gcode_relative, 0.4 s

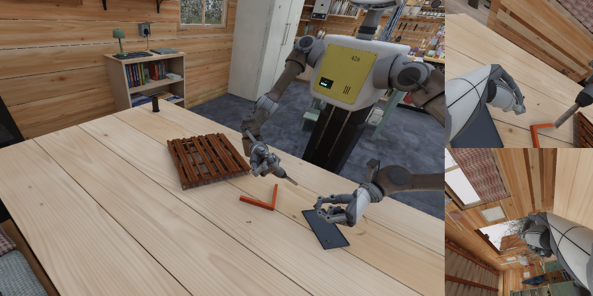R 722 225 311, -5 70 71, 84 42 -35, 0, tips 25 83 119, 25 83 98, 6 40 70, -12 35 65. L 603 325 125, 49 -73 -47, -74 -64 23, 0, tips 19 -45 122, 20 -57 123, 7 -48 68, -11 -46 61. Base. Camera 1104 475 605, -50 -65 -57, -83 55 9

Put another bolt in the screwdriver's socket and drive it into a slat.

T1 G91 G1 X0.0 Y0.0 Z0.0 A0.0 B0.0 C0.0 S0.5
T2 G91 G1 X-2.3 Y-7.9 Z-0.3 A-0.1 B-0.4 C-0.5 S0.0
